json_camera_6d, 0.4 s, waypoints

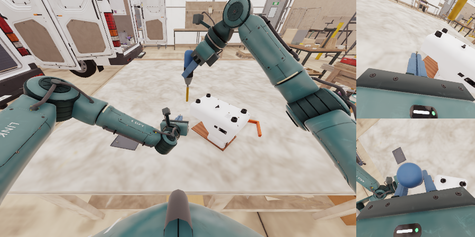R 37 -174 449, -55 43 72, 44 -58 69, 36. L 9 -1 580, 24 -39 89, 97 8 -23, 2. Base. Head 0 40. Camera 540, 0 -77 -64
{"right": {"position": [0.037, -0.174, 0.449], "rotation": [-0.710, -0.692, -0.127, 0.442, -0.579, 0.685], "gripper": 0.036}, "left": {"position": [0.009, -0.001, 0.580], "rotation": [-0.024, -0.916, -0.401, 0.970, 0.076, -0.232], "gripper": 0.002}, "base": [0.000, 0.000, 0.000], "head": [0.001, 0.698]}

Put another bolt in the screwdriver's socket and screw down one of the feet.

{"right": {"position": [0.030, -0.159, 0.460], "rotation": [-0.726, -0.670, -0.157, 0.394, -0.592, 0.704], "gripper": 0.026}, "left": {"position": [0.029, -0.032, 0.555], "rotation": [0.047, -0.844, -0.535, 0.940, 0.218, -0.261], "gripper": 0.000}, "base": [0.000, 0.000, 0.000], "head": [0.001, 0.699]}
